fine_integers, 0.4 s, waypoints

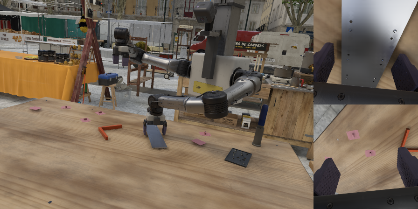R 434 -427 343, 0 0 -100, 0 100 0, 94. L 446 -50 23, 0 0 -100, -85 52 0, 94. Base. Camera 1205 756 501, -66 -70 -28, -74 66 9
43406,-42673,34296,4,31391,12,9400,44558,-4969,2327,15303,-27404,-44,9400,0,0,0

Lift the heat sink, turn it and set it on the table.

43405,-42670,34293,4,31392,14,9400,44543,-4968,1501,15420,-27338,-36,9400,-6,-4,0
